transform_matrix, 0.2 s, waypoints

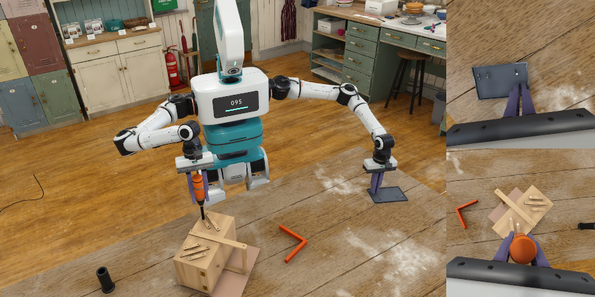R 495 -247 1023, 26 -2 -97, -5 -100 0, 37. L 423 553 780, 0 0 -100, -16 -99 0, 6. Base. Camera 1455 -338 1854, -82 16 -55, 25 97 -8
right matrix: 0.965 -0.053 0.258 0.495 -0.051 -0.999 -0.015 -0.247 0.259 0.001 -0.966 1.023; gripper: 0.037
left matrix: 0.987 -0.159 0.002 0.423 -0.159 -0.987 -0.003 0.553 0.002 0.003 -1.000 0.780; gripper: 0.006
base: 0.000 0.000 0.000

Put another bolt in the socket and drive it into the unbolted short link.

right matrix: 0.966 -0.052 0.253 0.495 -0.050 -0.999 -0.015 -0.247 0.253 0.002 -0.967 1.017; gripper: 0.000
left matrix: 0.987 -0.160 0.003 0.424 -0.160 -0.987 -0.001 0.553 0.003 0.001 -1.000 0.780; gripper: 0.011
